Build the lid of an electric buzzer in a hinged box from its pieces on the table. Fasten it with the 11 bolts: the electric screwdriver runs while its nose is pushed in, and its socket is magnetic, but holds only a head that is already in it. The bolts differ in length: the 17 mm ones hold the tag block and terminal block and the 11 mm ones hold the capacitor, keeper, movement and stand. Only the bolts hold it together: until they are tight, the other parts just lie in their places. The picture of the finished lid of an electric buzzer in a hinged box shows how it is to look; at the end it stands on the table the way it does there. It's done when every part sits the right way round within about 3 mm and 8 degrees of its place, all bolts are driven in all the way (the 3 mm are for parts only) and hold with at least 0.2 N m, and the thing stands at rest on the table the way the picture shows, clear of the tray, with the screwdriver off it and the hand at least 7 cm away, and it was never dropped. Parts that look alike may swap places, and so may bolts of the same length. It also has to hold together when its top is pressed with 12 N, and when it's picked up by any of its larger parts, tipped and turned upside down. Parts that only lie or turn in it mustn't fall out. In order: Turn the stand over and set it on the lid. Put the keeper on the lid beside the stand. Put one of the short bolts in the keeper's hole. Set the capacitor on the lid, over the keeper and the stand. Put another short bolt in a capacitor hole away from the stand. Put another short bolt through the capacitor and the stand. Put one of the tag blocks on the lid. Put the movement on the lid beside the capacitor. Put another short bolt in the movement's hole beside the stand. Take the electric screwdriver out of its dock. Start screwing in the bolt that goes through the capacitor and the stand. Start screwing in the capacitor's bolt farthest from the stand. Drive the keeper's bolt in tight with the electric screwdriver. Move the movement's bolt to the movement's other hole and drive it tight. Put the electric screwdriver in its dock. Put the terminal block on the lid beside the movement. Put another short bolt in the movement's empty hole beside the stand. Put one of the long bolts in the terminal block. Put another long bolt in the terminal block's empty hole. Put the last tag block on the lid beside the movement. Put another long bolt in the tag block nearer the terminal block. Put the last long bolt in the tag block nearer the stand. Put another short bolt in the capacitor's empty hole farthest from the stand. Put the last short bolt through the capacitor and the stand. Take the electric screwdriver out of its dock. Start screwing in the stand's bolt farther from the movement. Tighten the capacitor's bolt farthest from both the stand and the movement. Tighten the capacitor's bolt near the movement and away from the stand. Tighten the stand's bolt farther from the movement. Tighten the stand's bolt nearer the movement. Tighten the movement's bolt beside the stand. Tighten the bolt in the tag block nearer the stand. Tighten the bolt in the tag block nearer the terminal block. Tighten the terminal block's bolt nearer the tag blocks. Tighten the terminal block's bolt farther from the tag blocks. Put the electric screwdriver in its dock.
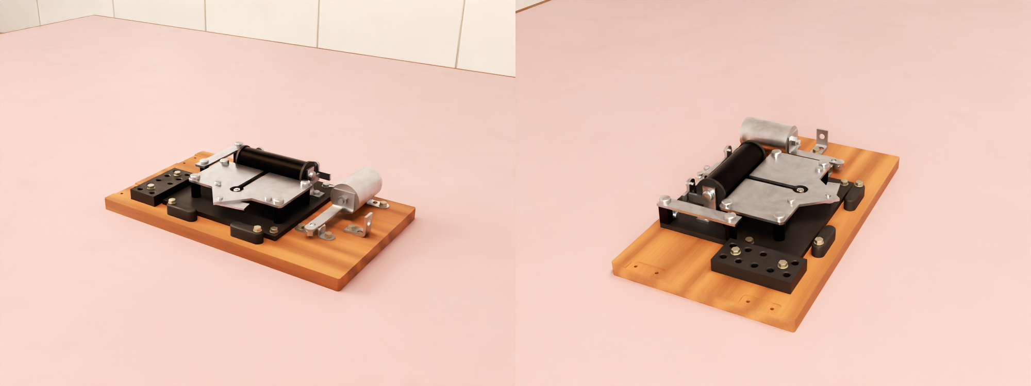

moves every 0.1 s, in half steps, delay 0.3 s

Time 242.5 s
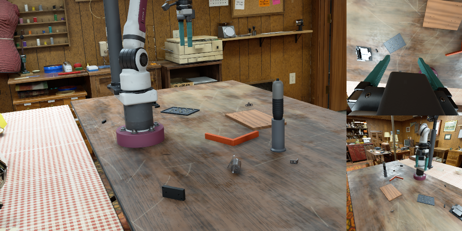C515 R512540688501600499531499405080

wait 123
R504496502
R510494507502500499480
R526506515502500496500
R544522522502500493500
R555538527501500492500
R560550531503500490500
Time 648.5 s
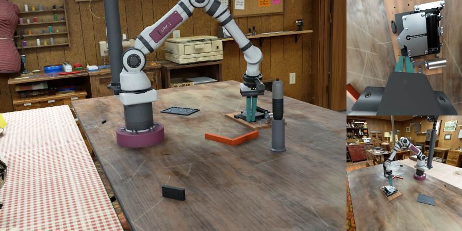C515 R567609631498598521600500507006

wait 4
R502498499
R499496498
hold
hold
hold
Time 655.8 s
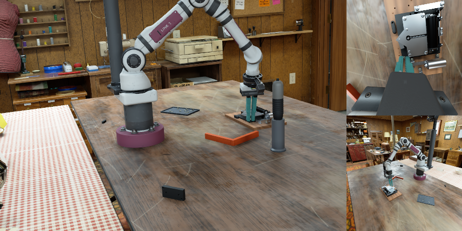C515 R567609631499598521600500507006

R500502500
R500506500
hold
hold
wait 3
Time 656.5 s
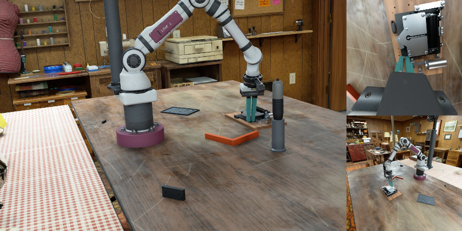C515 R567609631499598521600500507006

hold
hold
R500502500500500500508
hold
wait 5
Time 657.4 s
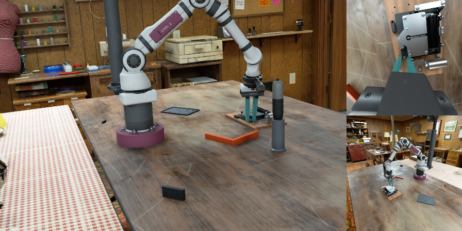C515 R567610631498598521600500507014

hold
hold
hold
hold
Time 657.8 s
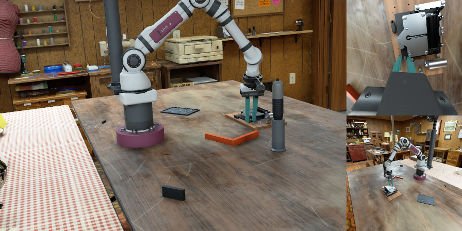C515 R567610631499598521600500507014

hold
hold
hold
hold
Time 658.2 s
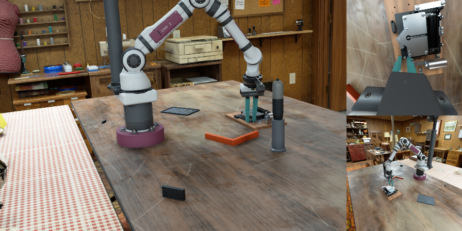C515 R567610631499598521600500507014

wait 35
R500498500
R502494499
R502486496
R502472489500502500500
R503456478498506501500
R503440463498514501500
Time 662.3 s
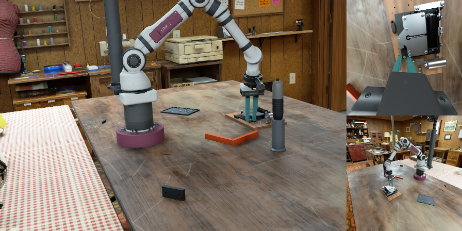C515 R567609631498598521600500507014

R504430452497522502540
R505428442495528504540
R504432438495532504540
R504436438494534505500
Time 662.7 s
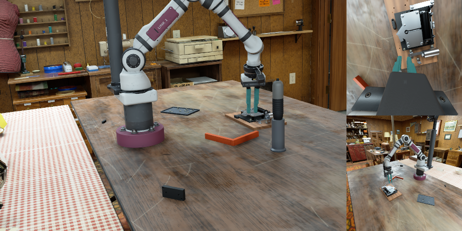C515 R567598624500598520600500500014

R505442439494534505500
R507448442494534505500
R509450444494536505500
R510450443495536504500
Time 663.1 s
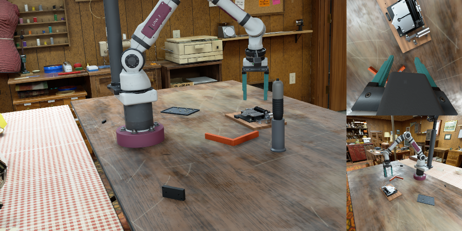C515 R568583612502599516597502476060

R512452442495534504500
R511456440494534505500
R511458440494536505500
R511460437494536502500
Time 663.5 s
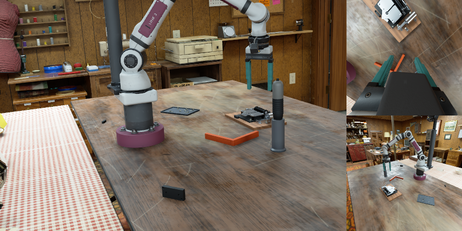C515 R570574601503599513589503454060

R511462437494534502500
R509464438494534505500
R509466438494534505500
R509468438494534502500
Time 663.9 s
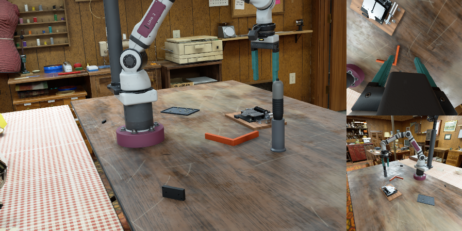C515 R572564588504600508574503432060

R511470437494534502500
R507476435495532504500
R504484438495530504500
R502494449494524502500
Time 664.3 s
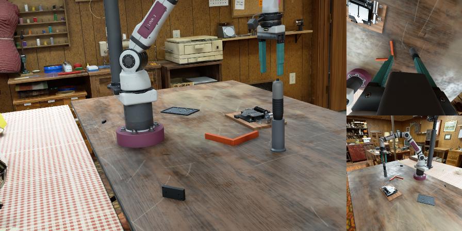C515 R574555573503600503551502414060

R502502462496518501500
R501508477497512500500
R500510490
R500506497498502501500
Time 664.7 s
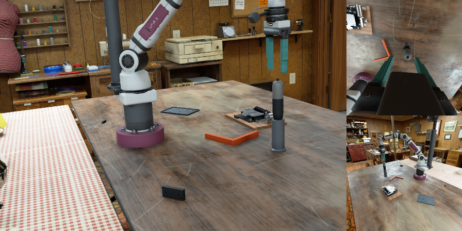C515 R575552561501600500532500405060

hold
hold
hold
hold
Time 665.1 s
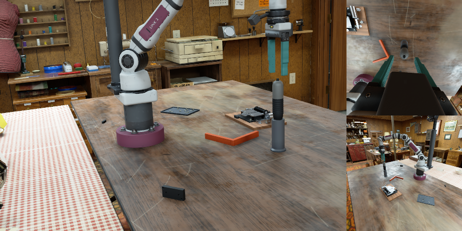C515 R575554559500600499528499404060

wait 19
R500502500500500500488
R500508500
R497518500
R494534499
R496550498
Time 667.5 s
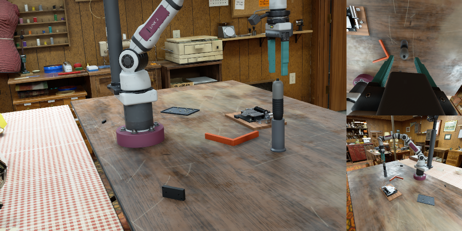C515 R575554559500600499528499404057

R496562498
R497564500
R500560500
R503556500
